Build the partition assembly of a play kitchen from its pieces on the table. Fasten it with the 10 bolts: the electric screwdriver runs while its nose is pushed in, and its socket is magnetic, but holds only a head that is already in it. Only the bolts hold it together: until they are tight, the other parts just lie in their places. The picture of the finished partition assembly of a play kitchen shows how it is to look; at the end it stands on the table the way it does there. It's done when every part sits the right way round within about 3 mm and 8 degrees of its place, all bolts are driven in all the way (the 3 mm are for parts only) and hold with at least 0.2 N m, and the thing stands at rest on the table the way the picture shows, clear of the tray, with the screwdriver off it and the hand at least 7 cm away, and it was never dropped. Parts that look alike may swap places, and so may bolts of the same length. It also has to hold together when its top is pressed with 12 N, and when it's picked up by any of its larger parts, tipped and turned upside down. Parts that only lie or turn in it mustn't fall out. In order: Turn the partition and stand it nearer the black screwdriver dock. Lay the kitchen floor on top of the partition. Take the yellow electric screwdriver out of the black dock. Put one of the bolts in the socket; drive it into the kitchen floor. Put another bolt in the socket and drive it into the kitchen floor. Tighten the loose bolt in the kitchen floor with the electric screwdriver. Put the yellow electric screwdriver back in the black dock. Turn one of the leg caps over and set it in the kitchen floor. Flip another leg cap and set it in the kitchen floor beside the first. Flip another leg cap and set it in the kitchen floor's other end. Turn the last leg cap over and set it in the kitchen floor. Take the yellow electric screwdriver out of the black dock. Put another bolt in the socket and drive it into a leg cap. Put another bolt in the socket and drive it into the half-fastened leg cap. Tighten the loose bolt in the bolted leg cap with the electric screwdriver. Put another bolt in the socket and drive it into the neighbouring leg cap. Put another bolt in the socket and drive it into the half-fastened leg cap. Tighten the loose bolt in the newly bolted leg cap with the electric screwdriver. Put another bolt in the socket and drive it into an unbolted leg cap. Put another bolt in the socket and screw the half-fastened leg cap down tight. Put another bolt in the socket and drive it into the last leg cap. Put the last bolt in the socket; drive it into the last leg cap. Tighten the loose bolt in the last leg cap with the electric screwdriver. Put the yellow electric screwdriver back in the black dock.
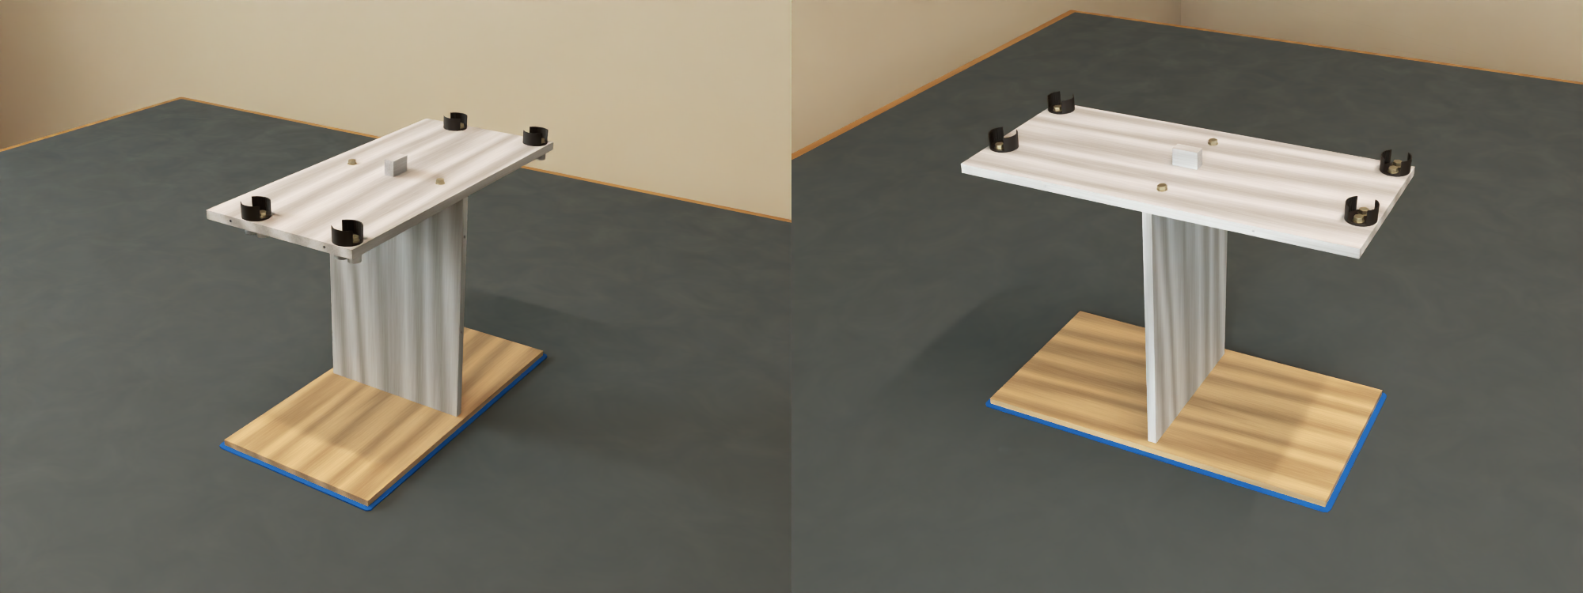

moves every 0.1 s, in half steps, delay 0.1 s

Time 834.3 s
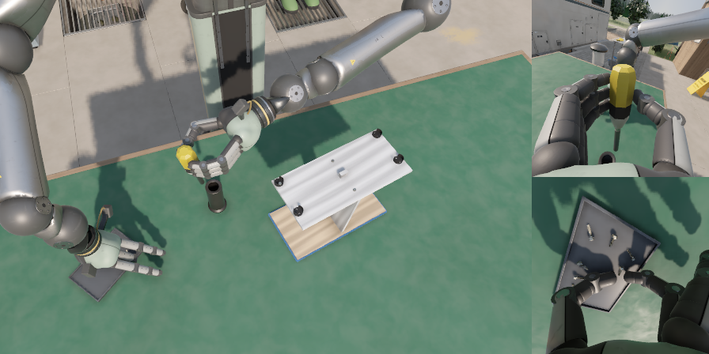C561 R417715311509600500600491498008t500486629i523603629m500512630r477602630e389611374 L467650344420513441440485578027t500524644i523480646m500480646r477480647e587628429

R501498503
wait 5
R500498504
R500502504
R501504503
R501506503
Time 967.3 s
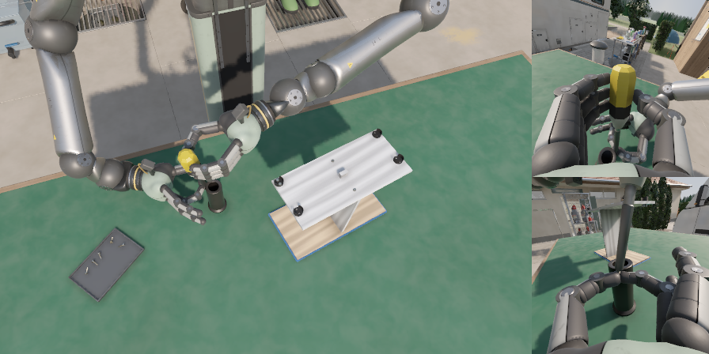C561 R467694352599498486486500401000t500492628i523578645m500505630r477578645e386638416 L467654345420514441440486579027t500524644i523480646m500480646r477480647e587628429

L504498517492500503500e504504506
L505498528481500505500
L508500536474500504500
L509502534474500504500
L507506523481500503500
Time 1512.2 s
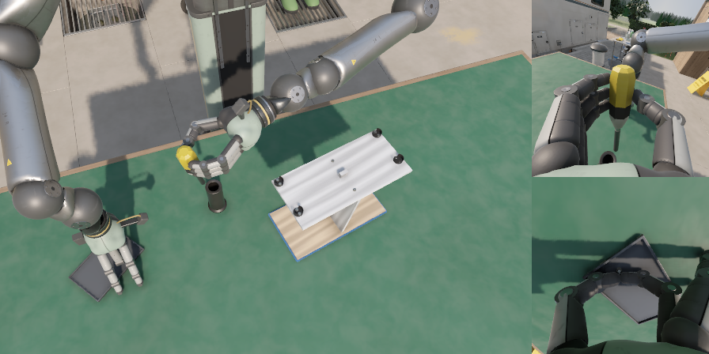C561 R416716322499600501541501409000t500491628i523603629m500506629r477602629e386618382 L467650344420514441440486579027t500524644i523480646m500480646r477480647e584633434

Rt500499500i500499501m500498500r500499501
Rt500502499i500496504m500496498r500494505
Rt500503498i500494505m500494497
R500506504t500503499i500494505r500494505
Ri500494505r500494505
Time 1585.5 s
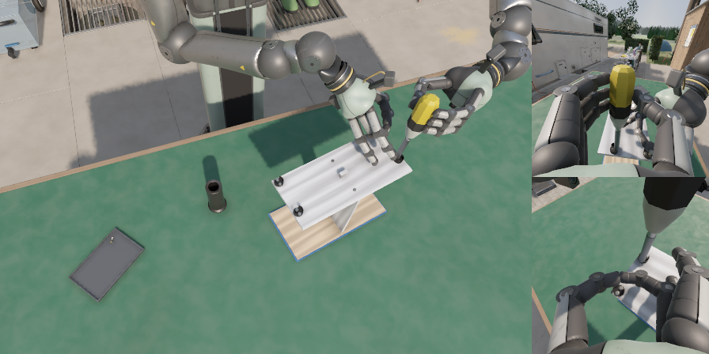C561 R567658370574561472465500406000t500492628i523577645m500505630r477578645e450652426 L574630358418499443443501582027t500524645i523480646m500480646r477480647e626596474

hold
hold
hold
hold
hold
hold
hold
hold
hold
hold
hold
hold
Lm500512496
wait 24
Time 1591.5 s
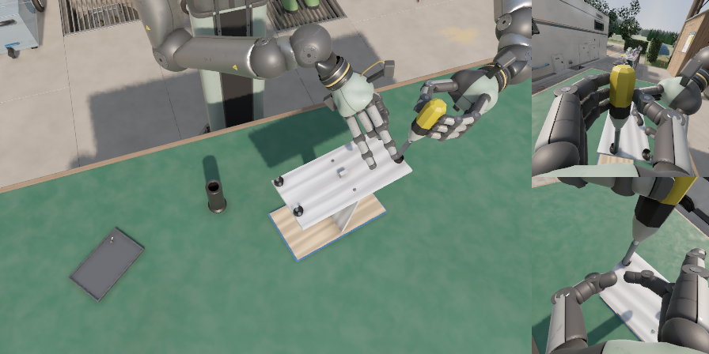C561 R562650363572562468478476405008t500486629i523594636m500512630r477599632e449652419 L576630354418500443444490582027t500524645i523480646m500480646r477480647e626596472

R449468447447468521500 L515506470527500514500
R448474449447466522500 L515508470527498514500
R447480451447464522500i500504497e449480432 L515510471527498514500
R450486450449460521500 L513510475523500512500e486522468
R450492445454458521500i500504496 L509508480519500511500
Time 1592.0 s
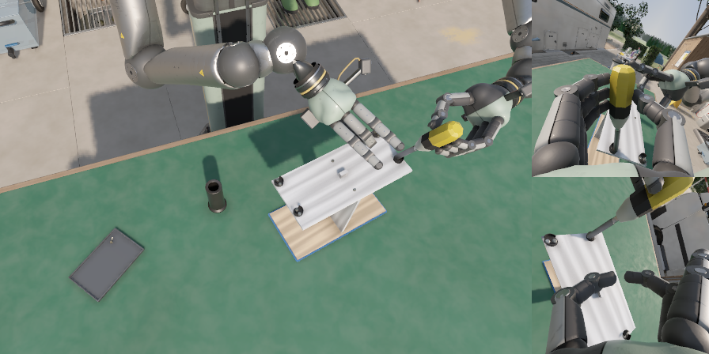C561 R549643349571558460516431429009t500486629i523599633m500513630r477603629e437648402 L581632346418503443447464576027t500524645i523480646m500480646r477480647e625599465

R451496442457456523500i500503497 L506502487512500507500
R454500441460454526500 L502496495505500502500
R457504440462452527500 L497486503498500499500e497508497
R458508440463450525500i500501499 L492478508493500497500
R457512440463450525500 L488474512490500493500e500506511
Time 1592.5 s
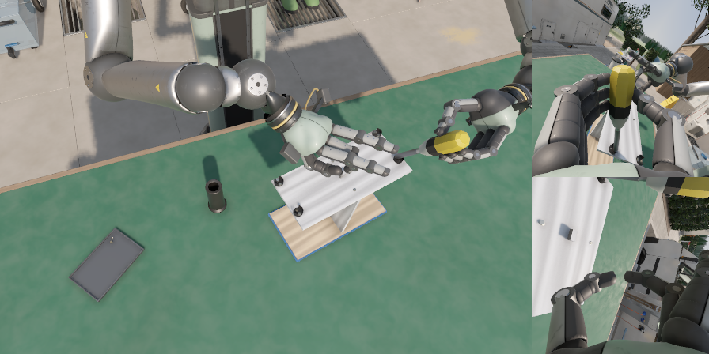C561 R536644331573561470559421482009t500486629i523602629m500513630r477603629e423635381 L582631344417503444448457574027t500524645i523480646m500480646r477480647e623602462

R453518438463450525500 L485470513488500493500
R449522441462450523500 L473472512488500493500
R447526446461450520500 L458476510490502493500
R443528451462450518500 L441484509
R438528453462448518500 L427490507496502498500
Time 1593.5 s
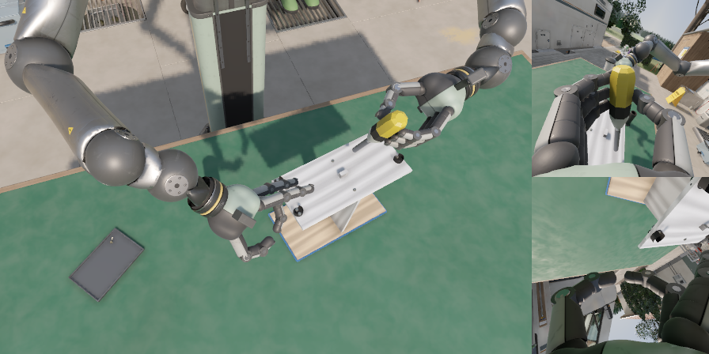C561 R505659308568573489547469583009t500486629i523602629m500513630r477603629e405615368 L553625347416504445447467579027t500524645i523480646m500480646r477480647e621607466

R409534508461448520500 L415504504
R409536513463448521500 L417506505501502498500
R410540517465448520500 L416510503
R410542517468446519500 L419510502499500497500e478524471
R410544517470444519500 L419514502500500496500
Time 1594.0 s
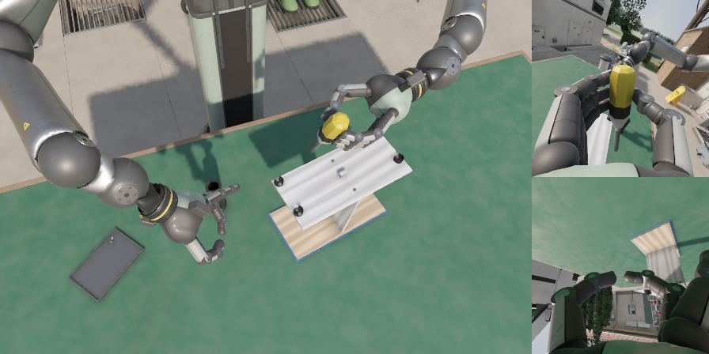C561 R480670311558581493502507600009t500486629i523602629m500513630r477603629e391609371 L530628347416506446447467579027t500524645i523480646m500480646r477480647e616615461

R410542517473442521500 L422516499498498495500
R411542520477440523500 L419520500495498496500
R413542519481438522500 L419522502496498494500
R417542520483440523500 L421522500496498494500
R416542522483440523500 L422524499496498494500e462528468
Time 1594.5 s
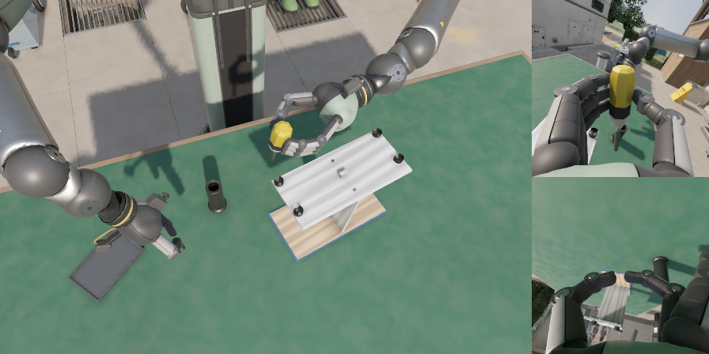C561 R453684316540592504441523577009t500486629i523602629m500513630r477603629e383601373 L506634346417509445445473579027t500524645i523480646m500480646r477480647e605625452

R415544524485438524500 L422524499496498494500
R415544524485438524500 L424522499496498494500
R416544522485438524500 L423524501496498494500
R418544523485438524500 L423524501496498494500
R419542521485438524500 L423526501494498493500
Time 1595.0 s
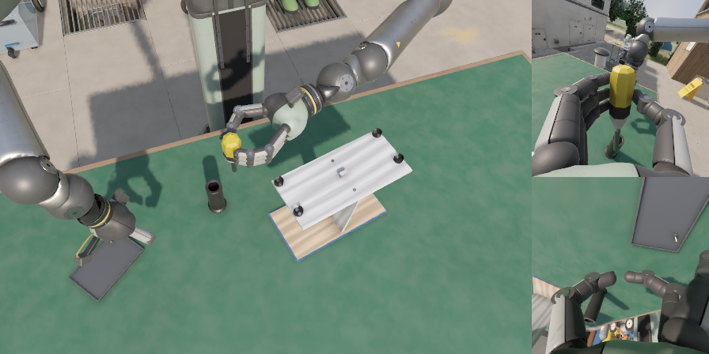C561 R431695321518598507407515533009t500486629i523602629m500513630r477603629e381599373 L486641345418511443442479579027t500524645i523480646m500480646r477480647e595632446

R423542521488442523500 L428524501494498493500e451522472
R433540519489448521500 L436522501496498494500
R447538516490458518500 L451518498497498497500
R464530513493472512500 L467516501
R481520509497484507500 L483512504499500497500
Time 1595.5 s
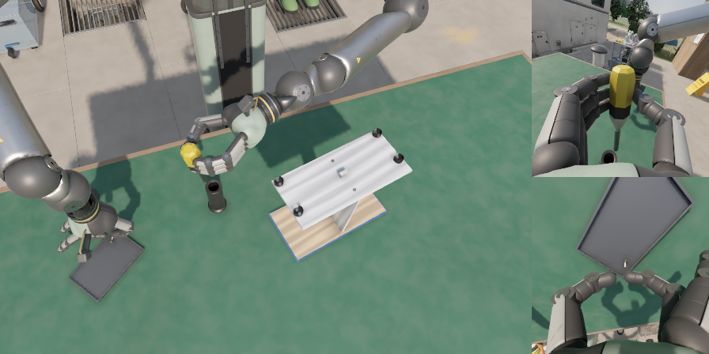C561 R411708326496600500402497483009t500486629i523602629m500513630r477603629e376598377 L468648344420513441440485579027t500524645i523480646m500480646r477480647e581639440

R491512505 L496506505
R499506502
hold
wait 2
L501496503
hold
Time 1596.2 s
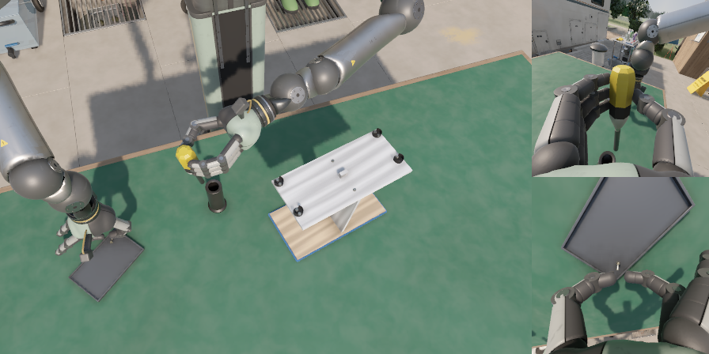C561 R410710326495600500402495480009t500486629i523602629m500513630r477603629e376599377 L467650344420514442440486579027t500524645i523480646m500480646r477480647e580639440

hold
hold
hold
hold
Li500513496
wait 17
Lt500475489
hold
hold
Lm500513496r500515495
Lt500476490
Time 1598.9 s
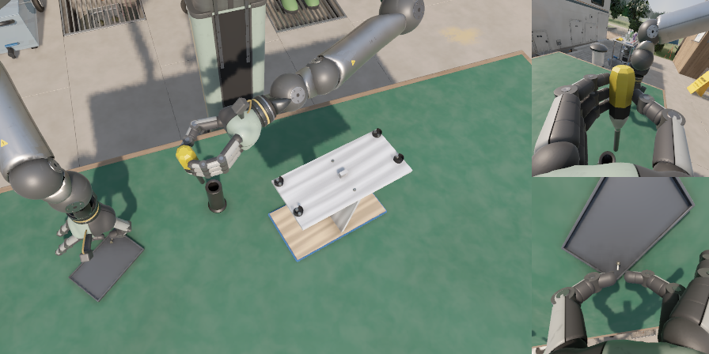C561 R410710326495600500402495480009t500486629i523602629m500513630r477603629e376599377 L467650344420514441440486579026t500523644i523479646m500480646r477480647e580639440

hold
hold
hold
hold
hold
hold
hold
hold
hold
hold
hold
hold
hold
hold
hold
hold
hold
hold
hold
hold
Li500514495
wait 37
R501496503t500498499m500502500
R501494503t500495499m500505500
R501490503502498501500t500493500m500507500
R504488502507496503500
R507490499516492507500
R511494494527488512500e580510441
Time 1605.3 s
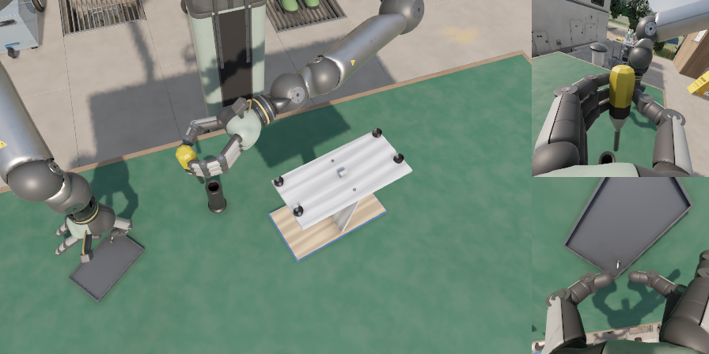C561 R410708326494600504403495478021t500480629i523602629m500519630r477603629e377599376 L467650345420514441440486579026t500523644i523479646m500480647r477480647e580639440

R512496492535486515500e613506425
R512494492530488515500
R508496497523490512500e593502453
R507500505518492508500e587494461
R505498502516492507500
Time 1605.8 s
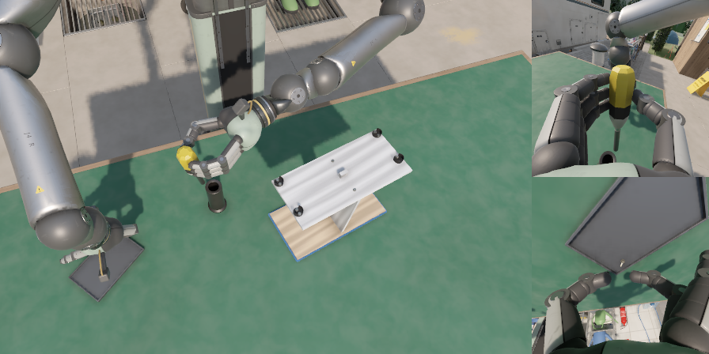C561 R413708325481594529407492465023t500479629i523602629m500520630r477603629e405600360 L467650344420514441440486579026t500523644i523479646m500480647r477480647e580639440

R505500502516492509500
R505498498512494507500
R503492493507496505500
hold
hold
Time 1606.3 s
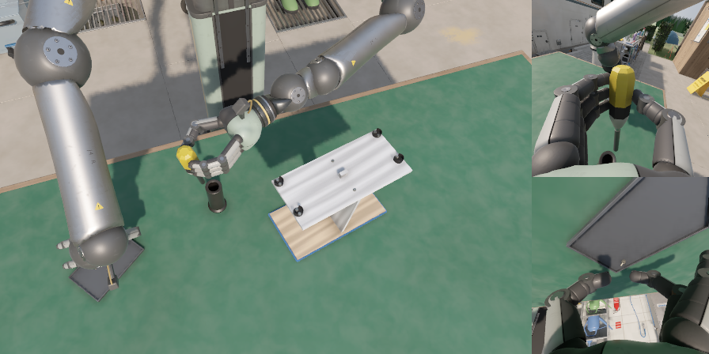C561 R414708323475589537409491460023t500479629i523602629m500520630r477603629e423599355 L467650344420514441440486579026t500523644i523479646m500480647r477480647e580639440

R499496508
hold
hold
hold
hold
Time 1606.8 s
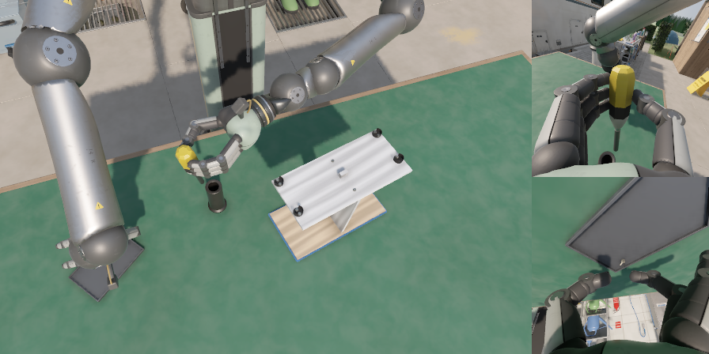C561 R413708324475589537409491460023t500479629i523602629m500520630r477603629e423598355 L467650344420514442440486579026t500523644i523479646m500480647r477480647e580639440

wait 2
Lm500514495
R499502506
R494514508e513510501
R491522511
R493520510
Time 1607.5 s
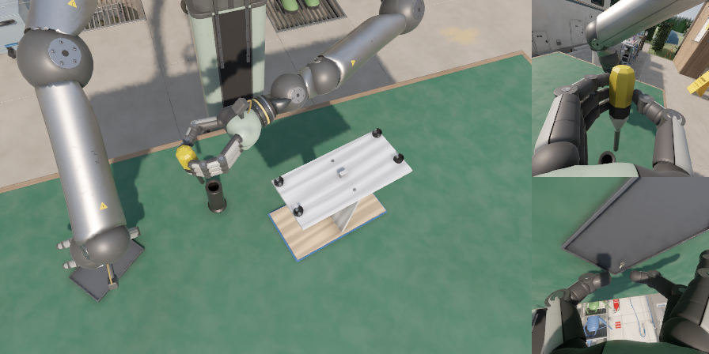C561 R412711324474589537409491460023t500479629i523602629m500520630r477603629e424599355 L467650344420514442440486579026t500523644i523479646m500480646r477480647e580639440

R496514509e512510503
R496508509
R497502507
R498500505
hold
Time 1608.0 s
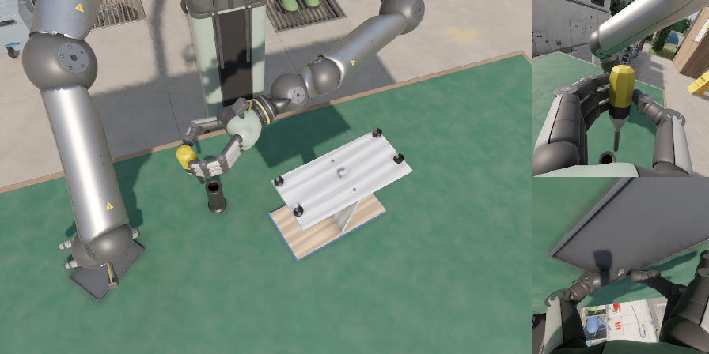C561 R411714325474589537409491460023t500479629i523602629m500520630r477603629e424601356 L467650344420514441440486579026t500523644i523479646m500480646r477480647e580639440

hold
hold
Rt500499500
hold
hold
Lt500477491
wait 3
R499498506
hold
Rt500503500m500497500
R500496504t500505500m500495500
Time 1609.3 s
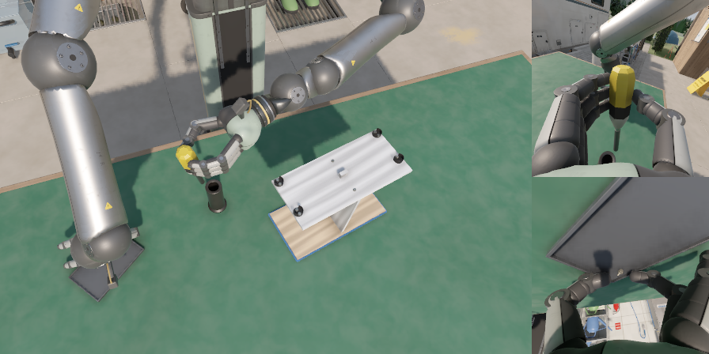C561 R411714325475589537409491460023t500479629i523602629m500519630r477603629e424601356 L467650344420514441440486579026t500524644i523480646m500480646r477480647e580639440

hold
Rm500495500
Rt500503500m500495500
Rt500503500m500495500
Rt500503500m500495500
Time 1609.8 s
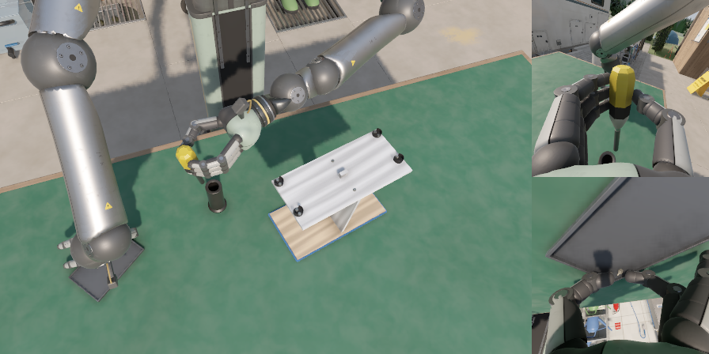C561 R411714325474589537409491460012t500483629i523602629m500513630r477603629e424601356 L467650344420514442440486579026t500524644i523480646m500480646r477480647e580639440

Rt500504500m500495500
Rt500504500m500495500
Rt500504500m500495500
Rt500504500m500496500
Rt500504500
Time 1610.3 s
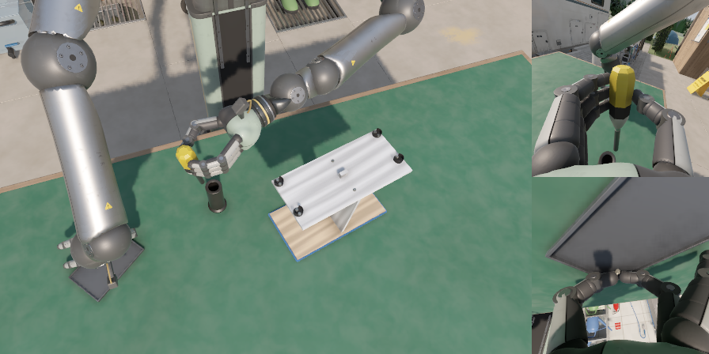C561 R411714325474589537409491460000t500488629i523602629m500505631r477603629e424601356 L467650344420514442440486579026t500524644i523480646m500480646r477480647e580639440

R502498505t500505500
Rt500500499 Lr500516494
Rt500501498i500497502m500495497r500497502
Rt500502497i500495505m500494496r500494505
R500496504i500494505m500494496r500494505
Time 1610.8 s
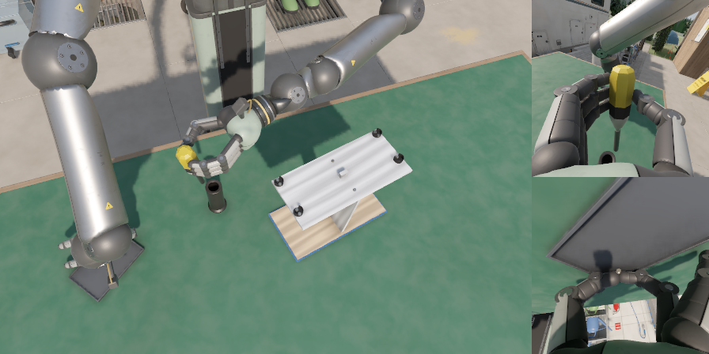C561 R411714325474589537409491460000t500490629i523601630m500505631r477601630e424601356 L467650344420514441440486579026t500524644i523480646m500480646r477480647e580639440

R500496504t500504498i500494505m500493497r500494505
Ri500493506r500494505
Ri500495504r500493505
Ri500497502m500494496r500493504
Rr500493504
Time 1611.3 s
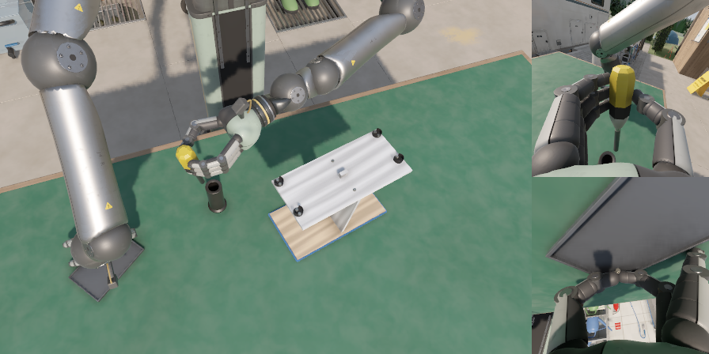C561 R411714325474589537409491460000t500490629i523593637m500504631r477592638e424601356 L467650344420514442440486579026t500524644i523480646m500480646r477480647e580639440

Ri500497502r500493504
Ri500496503r500493504e508476491
Ri500495503r500493504
Ri500496503r500494503
hold
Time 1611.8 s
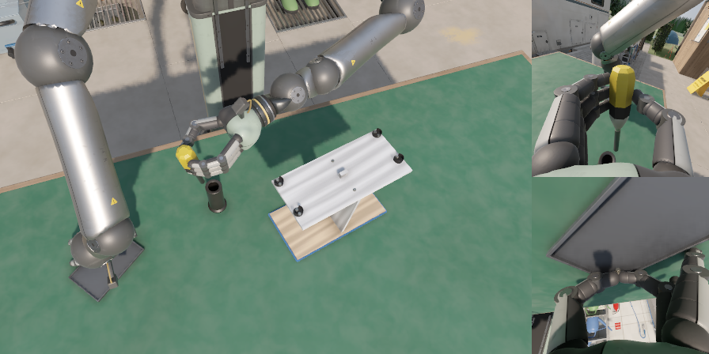C561 R411714325474589537409490460000t500490629i523591639m500504631r477582644e424597354 L467650344420514442440486579026t500524644i523480646m500480646r477480647e580639440

Ri500496502r500497501
Ri500497502
R503498503
R509498500t500502499m500496498
R515496496t500501500i500499501m500499500
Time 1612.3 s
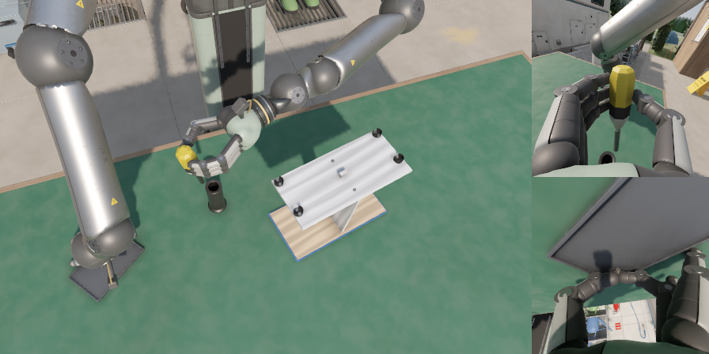C561 R411714325474589537409490460000t500490629i523591638m500504631r477578645e424597354 L467650344420514442440486579026t500524644i523480646m500480646r477480647e580639440

R518496493t500499500i500499500m500501500r500501500
R518496493500498500500
R519496491t500498500i500501499m500502500
R518496493t500498500m500502500
R515500496t500496500m500504500
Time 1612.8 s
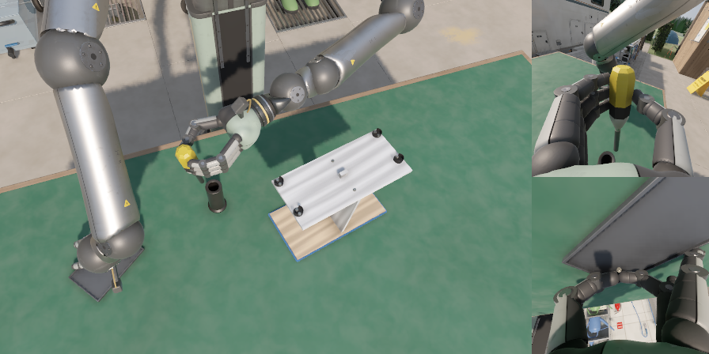C561 R414714323473589537409489461000t500489629i523594636m500506631r477579645e430600355 L467649345420514442440486579026t500524644i523480646m500480646r477480647e580639440

Rt500493500i500501499m500509500r500510495
R499498506t500490500i500507495m500513500r500514492
R499494506t500491500i500508493m500515500r500517489
R498490504t500494500m500508500r500514489
R498480504t500498500m500503500r500511492
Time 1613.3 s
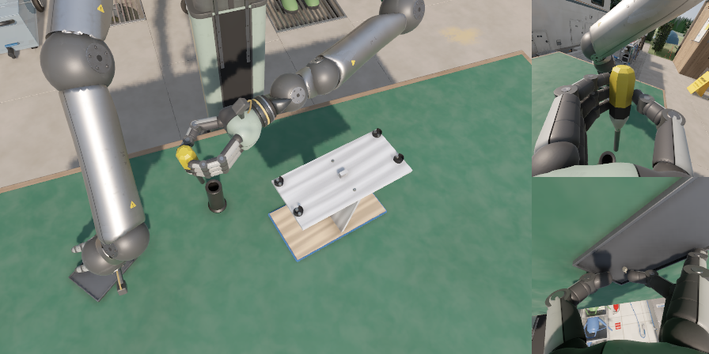C561 R416714322474589537409490459022t500479629i523596635m500519630r477593637e431600355 L467650344420514441440486579026t500524644i523480646m500480646r477480647e580639440

R500470504
R500466504i500504496r500504497
R500466504
R500472504
R500480504
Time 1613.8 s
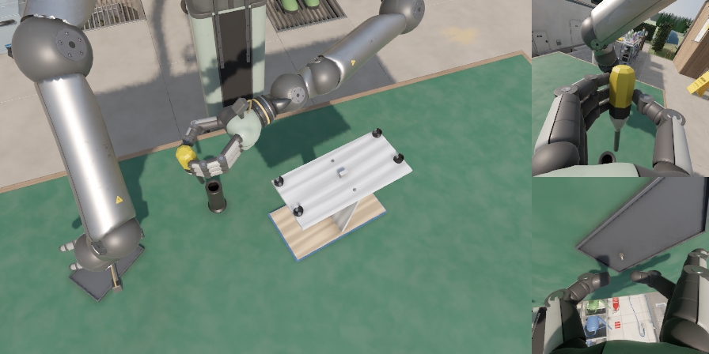C561 R416707322474589537409490459025t500478629i523596635m500520631r477602630e426593353 L467650344420514442440486579026t500524644i523480646m500480646r477480647e580639440

hold
hold
hold
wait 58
Rt500501500i500507494
R500498504496504498500t500504500m500496500
